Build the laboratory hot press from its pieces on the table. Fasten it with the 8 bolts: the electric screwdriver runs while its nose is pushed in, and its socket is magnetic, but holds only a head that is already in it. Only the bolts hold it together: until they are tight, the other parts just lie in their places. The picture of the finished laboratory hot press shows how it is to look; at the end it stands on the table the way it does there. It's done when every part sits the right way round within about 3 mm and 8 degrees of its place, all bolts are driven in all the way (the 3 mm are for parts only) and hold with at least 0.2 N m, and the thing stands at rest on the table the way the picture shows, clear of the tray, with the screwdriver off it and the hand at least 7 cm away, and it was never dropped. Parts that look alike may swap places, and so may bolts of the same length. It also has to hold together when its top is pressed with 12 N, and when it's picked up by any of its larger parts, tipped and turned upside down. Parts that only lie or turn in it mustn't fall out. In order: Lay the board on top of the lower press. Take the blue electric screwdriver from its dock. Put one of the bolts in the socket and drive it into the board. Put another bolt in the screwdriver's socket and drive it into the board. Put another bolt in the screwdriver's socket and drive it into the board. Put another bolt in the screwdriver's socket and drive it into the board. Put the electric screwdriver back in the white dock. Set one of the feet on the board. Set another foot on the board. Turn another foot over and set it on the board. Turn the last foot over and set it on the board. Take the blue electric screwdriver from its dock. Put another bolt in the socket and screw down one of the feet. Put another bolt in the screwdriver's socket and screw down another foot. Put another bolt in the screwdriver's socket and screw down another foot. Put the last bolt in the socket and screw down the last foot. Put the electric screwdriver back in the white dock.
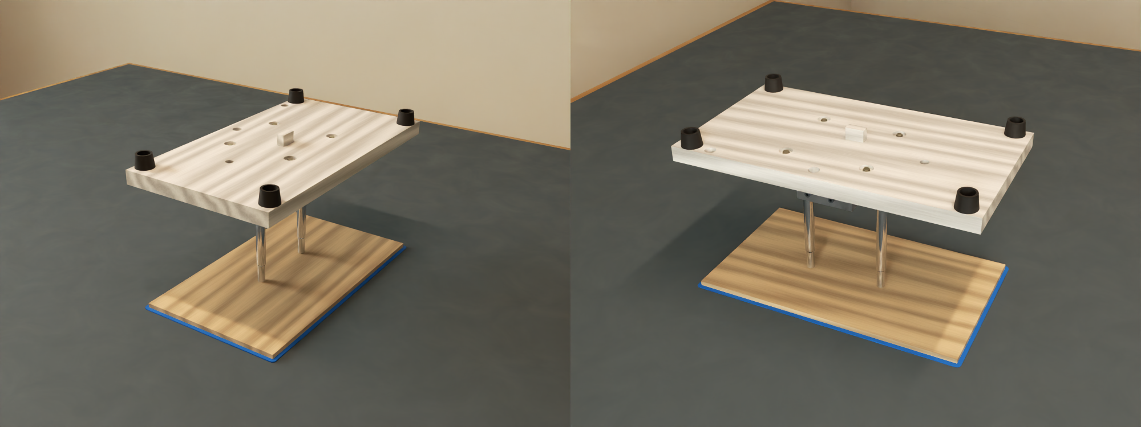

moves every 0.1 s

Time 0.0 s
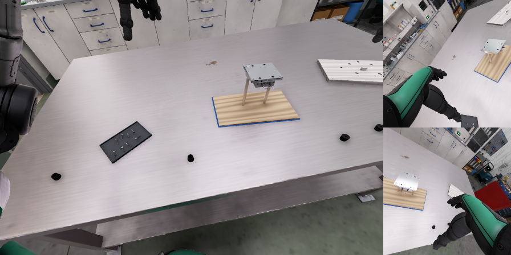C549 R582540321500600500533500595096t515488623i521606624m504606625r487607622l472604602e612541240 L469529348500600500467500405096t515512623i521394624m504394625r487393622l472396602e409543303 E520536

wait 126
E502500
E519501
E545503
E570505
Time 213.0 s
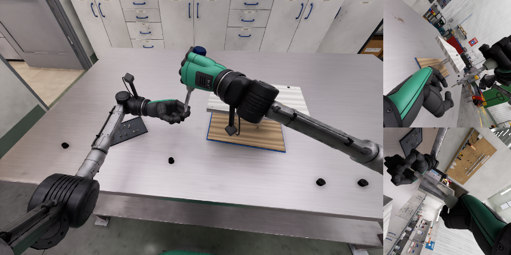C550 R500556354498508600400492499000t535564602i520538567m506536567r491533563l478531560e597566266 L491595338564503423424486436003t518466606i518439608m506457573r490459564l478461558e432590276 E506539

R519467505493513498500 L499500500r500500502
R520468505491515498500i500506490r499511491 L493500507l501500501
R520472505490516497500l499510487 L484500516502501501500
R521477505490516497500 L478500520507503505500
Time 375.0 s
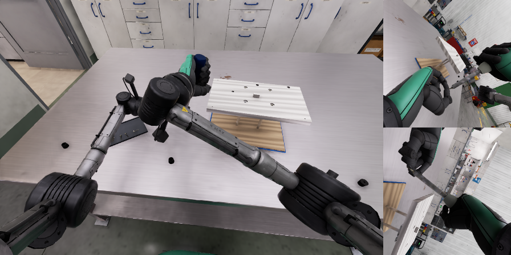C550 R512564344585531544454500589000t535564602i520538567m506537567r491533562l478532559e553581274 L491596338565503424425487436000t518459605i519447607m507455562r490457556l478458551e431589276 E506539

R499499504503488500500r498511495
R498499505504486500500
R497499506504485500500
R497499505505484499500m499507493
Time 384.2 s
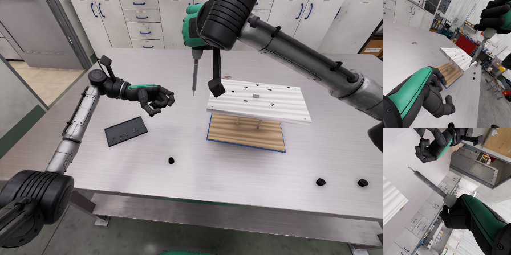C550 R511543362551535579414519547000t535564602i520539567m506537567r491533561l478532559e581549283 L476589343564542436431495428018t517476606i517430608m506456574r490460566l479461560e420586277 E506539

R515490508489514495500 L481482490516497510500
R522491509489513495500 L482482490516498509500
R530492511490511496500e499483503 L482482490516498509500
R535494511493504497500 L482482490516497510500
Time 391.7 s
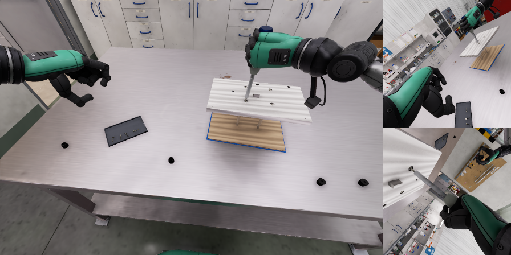C550 R540551362495510599401514493000t535564602i520539567m505537567r490533561l478532559e615553251 L442561329523594526438534430018t517476606i517430608m506456574r490460566l479461560e391583247 E506539

R500502500
R500502500
hold
hold
Rr499512496
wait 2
R500499499500500500500
hold
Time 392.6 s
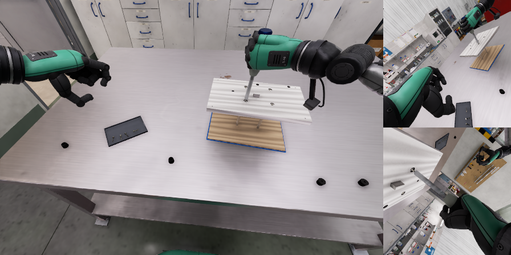C550 R540552362495510599401514493000t535564602i520539567m505537567r491534561l478532559e615553250 L442561329523594526438534430018t517476606i517430608m506456574r490460566l479461560e391583247 E506539

hold
R500501500
R500504500
R500505500
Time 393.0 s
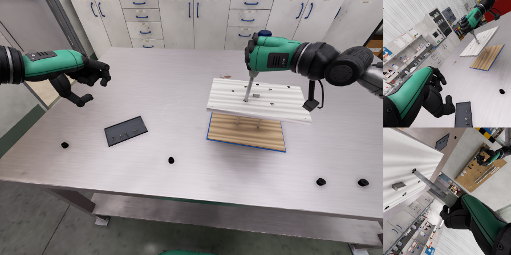C550 R540553362495510599401514493000t535564602i520539567m505537567r491534561l478532559e615553250 L442561329523594526438534430018t517476606i517430608m506456574r490460566l479461560e391583247 E506539

R500505500
R500507500
hold
R500505500501500500500
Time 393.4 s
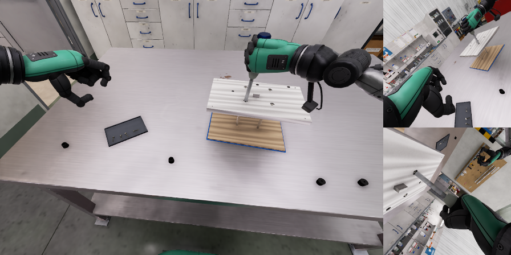C550 R540554363495510599401514493000t535564602i520539567m505537567r491534561l478532559e615554251 L442561329523594526438534430018t517476606i517430608m506456574r490460566l479461560e391584247 E506539

R500505500
hold
R500506500501500500500
R500506501502500500500
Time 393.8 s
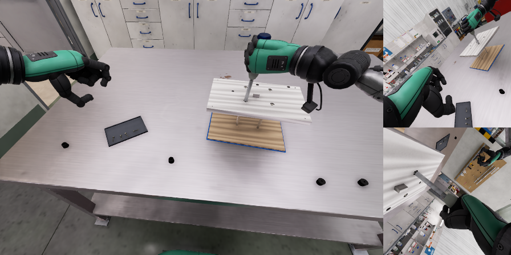C550 R540554362495509599401514493000t535564602i520538567m505537567r491534561l478532559e615554250 L442561329523594526438534430018t517476606i517430608m506456574r490460566l479461560e391584247 E506539

hold
Rm499508494
R500505501502500500500
R500506501
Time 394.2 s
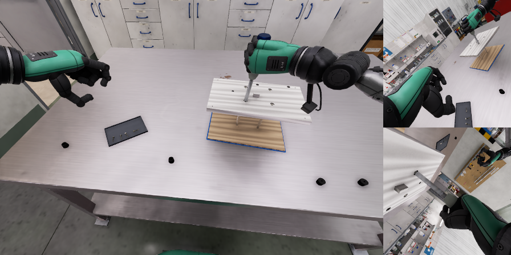C550 R540554362494509599401514493000t535564602i520538567m505537567r491534561l478532559e615554250 L442561329523594526438534430018t517476606i517430608m506456574r490460566l479461560e391584247 E506539

hold
hold
hold
hold
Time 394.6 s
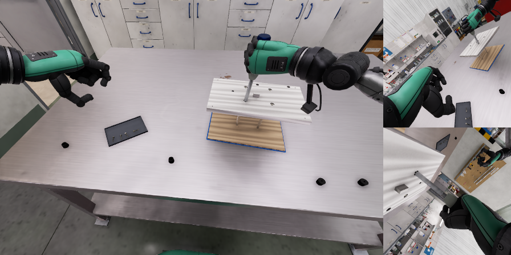C550 R540554362494509599401514493000t535564602i520538567m505537567r491534561l478532559e615554250 L442561329523594526438534430018t517476606i517430608m506456574r490460566l479461560e391584247 E506539

hold
hold
Rm500508494e496513498
hold
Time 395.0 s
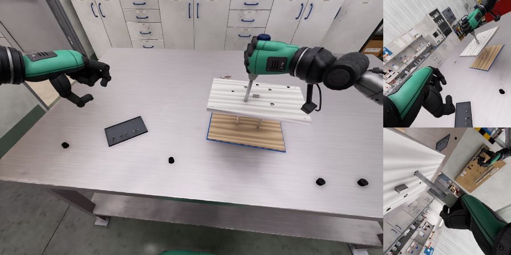C550 R540554362494509599401514493000t535564602i520538567m505537567r491534561l478532559e614556250 L442561329523594526438534430018t517476606i517430608m506456574r490460566l479461560e391584247 E506539

R500506501
R500506501r498511496
hold
hold
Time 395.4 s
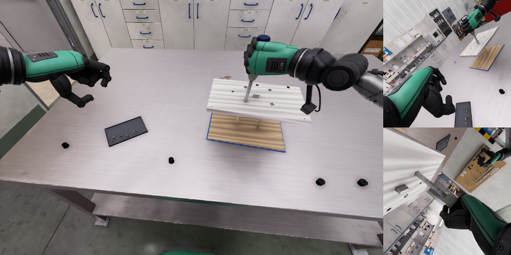C549 R540555362494509599401514493000t535564602i520538567m505537567r490533561l478532559e614557250 L442561329523594526438534430018t517476606i517430608m506456574r490460566l479461560e391584247 E506539

hold
R500506501
hold
R500506502m500508493
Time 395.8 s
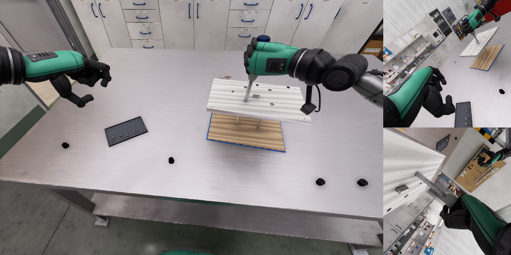C549 R540555362494509599401514493000t535564602i520538567m505537567r490533561l478532559e614557250 L442561329523594526438534430018t517476606i517430608m506456574r490460566l479461560e391584247 E506539

hold
R500506501
hold
R500506501m500508494
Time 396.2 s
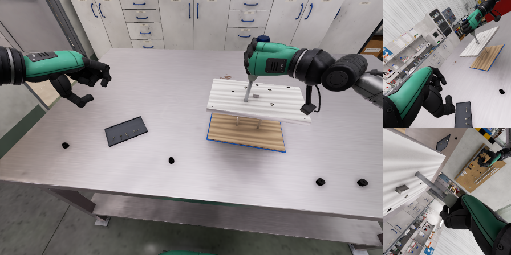C549 R539555363494509599401514493000t535564602i520538566m505537566r490533561l478532559e614557250 L442561329523594526438534430018t517476606i517430608m506456574r490460566l479461560e391584247 E506539

hold
R500507501r499512497
hold
hold
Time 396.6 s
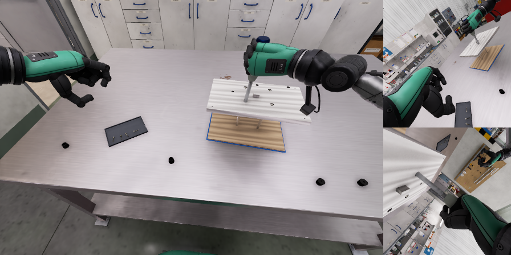C548 R542552366493509599401514492000t535564602i520538566m506537567r491534561l478532559e618554254 L445559331522594526438534429018t517476606i517430608m506456574r490460566l479461560e395581249 E506539

hold
hold
hold
hold
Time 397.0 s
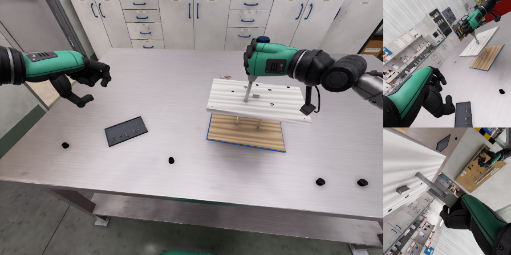C549 R539555363494509599401514493000t535564602i520538566m506537567r491534561l478532559e614557250 L442561329523594526438534430018t517476606i517430608m506456574r490460566l479461560e391584247 E506539

hold
hold
R500506501
hold
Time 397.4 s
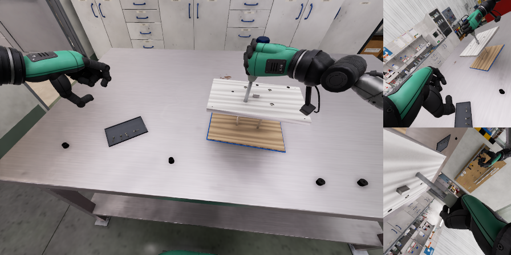C549 R539556362494509599401514493000t535564602i520538566m506537567r491534561l478532559e614557250 L442561329523594526438534430018t517476606i517430608m506456574r490460566l479461560e391584247 E506539

R500507501
hold
hold
hold
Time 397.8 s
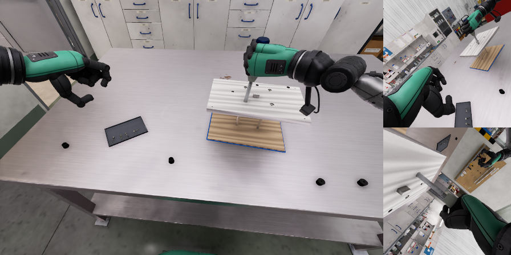C548 R542553366493509599401514492000t535564602i520538567m506537567r491534562l478532559e618555254 L445559331522594526438534429018t517476606i517430608m506456574r490460566l479461560e395581249 E506539

hold
hold
Ri501505490
hold
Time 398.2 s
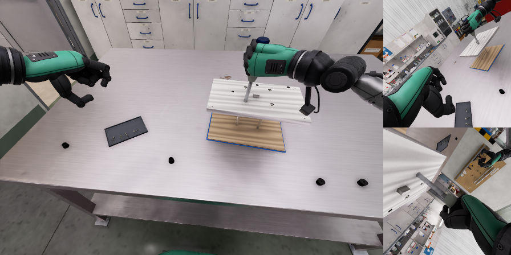C549 R540556363494509599401514493000t535564602i520538567m506537567r491534561l478532559e614557250 L442561329523594526438534430018t517476606i517430608m506456574r490460566l479461560e391584247 E506539

Rr498511496
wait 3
Ri500505490
hold
Re495515498
hold
hold
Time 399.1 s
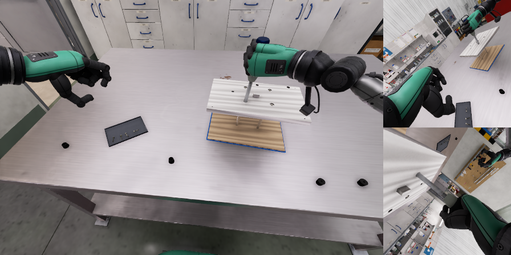C549 R540556363494509599401514493000t535564602i520538567m506537567r490533561l478532559e613560250 L442561329523594526438534430018t517476606i517430608m506456574r490460566l479461560e391584247 E506539

Rr499512496
hold
hold
hold
hold
hold
hold
hold
hold
hold
Ri500506490
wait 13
Ri500506491
Rm499508494
hold
hold
hold
Rm500508494
hold
hold
hold
hold
hold
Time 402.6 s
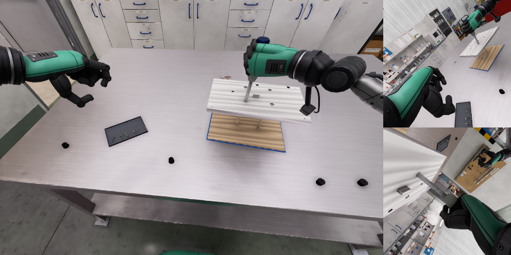C549 R540556363494509599401514493000t535564602i520539567m505537567r491534561l478532559e613560250 L442561329523594526438534430018t517476606i517430608m506456574r490460566l479461560e391584247 E506539

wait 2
E490500
Ri501505490m500508494 E466500
E432500
E399500
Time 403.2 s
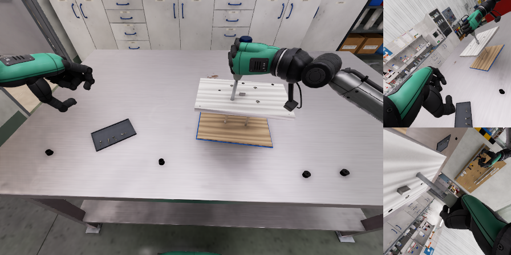C549 R535551367487509599402514486000t535564602i520539567m505537567r491534561l478532559e616555260 L440556326521594527443534425018t517476606i517430608m506456574r490460566l479461560e395579241 E500539

E377501
E371501
E382501
Ri500505490r499511496 E408500
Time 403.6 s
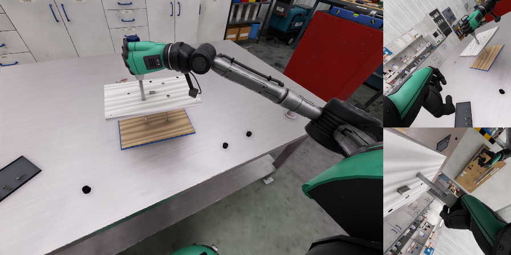C548 R463555364441509580421514440000t535564602i520539567m505537567r491534561l478532559e586560310 L400561283505594534486534407018t517476606i517430608m506456574r490460566l479461560e402583186 E470539

E444500
R499506501
hold
hold
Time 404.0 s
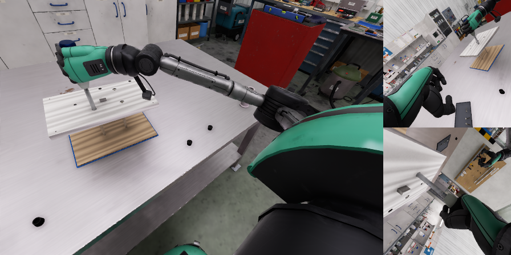C546 R430554352423509563438514423000t535564602i520539567m505537567r491534561l478532559e562559329 L388560258497594534509534406018t517476606i517430608m506456574r490460566l479461560e413582164 E459539

hold
Rl500509487
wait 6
Rr498512496
Rl500510488
hold
hold
hold
hold
hold
Rr498512497
hold
hold
Ri500505490
hold
Rr499512497
hold
hold
Rm500508493
Rl500510489
hold
hold
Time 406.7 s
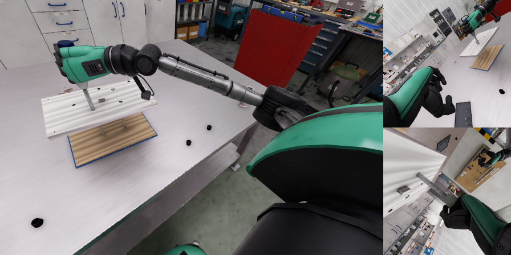C546 R429554351423509563438514423000t535564602i520539567m506537567r491534561l478532559e561559329 L388560257496594534509534407018t517476606i517430608m506456574r490460566l479461560e413582164 E459539

Rm500508494
hold
R499505501
R499501501500500500500
R499498501500500499500
R500496500l499509488
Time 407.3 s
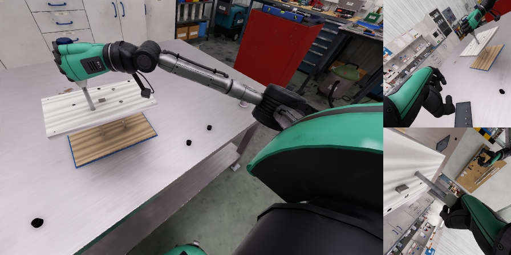C546 R427553351424511564438515423000t535564602i520539567m506537567r491534561l478532559e559558327 L385559257497594534509534406018t517476606i517430608m506456574r490460566l479461560e410582163 E459539

R500493499500501500500r499511496
R501489499
R501483500
R502478501500502500500
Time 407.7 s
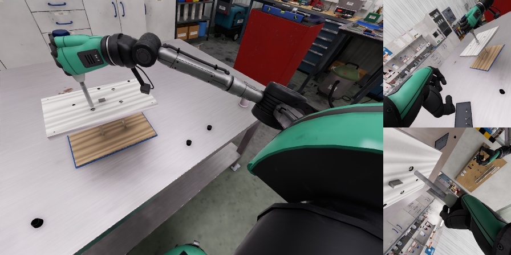C546 R427548351424510564437515424000t535564602i520539567m506537567r491534561l478532559e559557328 L385559257497594534509534406018t517476606i517430608m506456574r490460566l479461560e410581163 E459539

R507475504500505501500l501509488
R518478508500511502500l500509488
R529484513500516503500
R537489516501518505500m499508494r498512496l500509489
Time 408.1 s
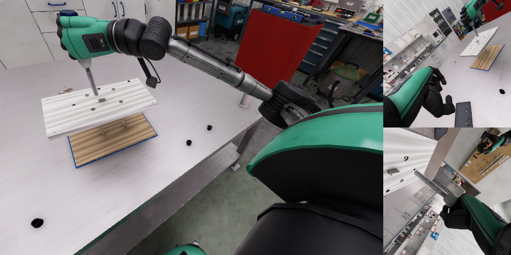C546 R437540355436507577424512436000t535564602i520539567m506537567r491534561l478532559e563555327 L385559257497594534509534406018t517476606i517430608m506456574r490460566l479461560e410582163 E459539

R541494518501517506500
R543497518501517506500
R543498517500518506500
R542498515500518506500l501508489e525511482
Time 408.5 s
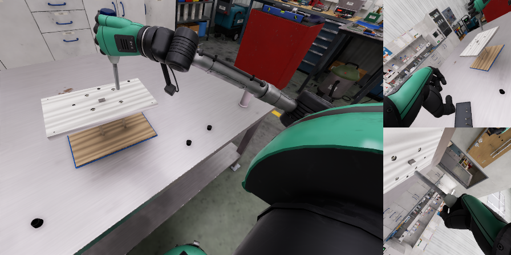C546 R455538363456501590410505456000t535564602i520539567m505537567r491534561l478532559e576557321 L385559257497594534509534406018t517476606i517430608m506456574r490460566l479461560e410582163 E459539

R543499515500518507500
R544501515500518507500
R544502514500518507500
R544502514499518508500
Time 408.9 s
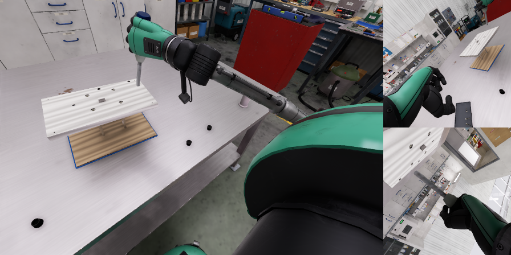C546 R474538369479497598402495479000t535564602i520539567m505537567r491534561l478532559e585562312 L385559257497594534509534406018t517476606i517430608m506456574r490460566l479461560e410582163 E459539

R545503514499518508500l500508489
R546503514499519507500
R546503514498518507500
R546504514498517508500
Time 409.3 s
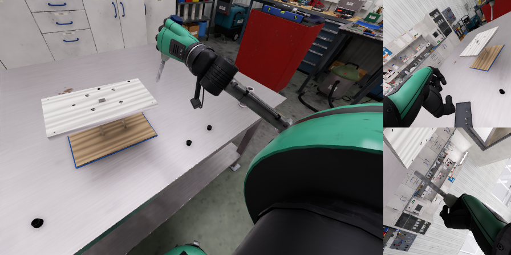C546 R494539375504498600401484503000t535564602i520539567m505537567r491534561l478532559e589573301 L385559257497594534509534406018t517476606i517430608m506456574r490460566l479461560e410582163 E459539

R546506515498517507500
R546506515497517506500
R545505515496516506500i499505490m500508493r498512497
R545504514496515506500
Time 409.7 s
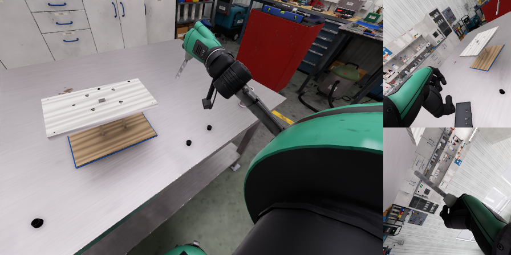C546 R514541381526503597407475526000t535564602i520539567m505537566r490534561l478532559e589581290 L385559257497594534509534406018t517476606i517430608m506456574r490460566l479461560e410582163 E459539

R546504514496515505500
R546504515495514504500i500505490
R546503517495512503500
R545502519495511501500
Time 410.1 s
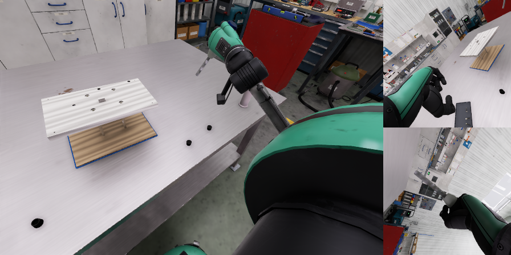C546 R534543388543511590415472544000t535564602i520539567m505537566r490534561l478532559e589584285 L385559257497594534509534406018t517476606i517430608m506456574r490460566l479461560e410582163 E459539

R544501521494510499500m500508494
R543499522494508498500
R542498524494507497500
R541497526494506495500
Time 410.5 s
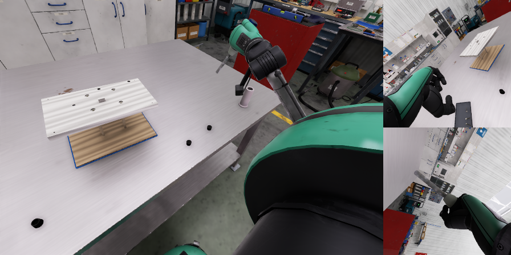C546 R553543397554516583420480556000t535564602i520539567m506537567r490534561l478532559e592580286 L385559257497594534509534406018t517476606i517430608m506456574r490460566l479461560e410582163 E459539

R539496527494504494500
R538498528494503492500i501505490
R538502529494502491500
R537508529494501490500
